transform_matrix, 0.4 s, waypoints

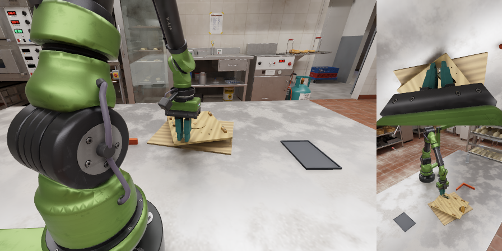R 309 -121 50, 0 0 -100, 32 95 0, 13. Camera -174 -122 314, 90 -2 -43, -3 -100 -1
matrix: -0.948 0.318 -0.003 0.309 0.318 0.948 0.001 -0.121 0.003 0.000 -1.000 0.050; gripper: 0.013

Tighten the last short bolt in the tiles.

matrix: -1.000 0.031 -0.003 0.308 0.031 1.000 0.001 -0.122 0.003 0.001 -1.000 0.050
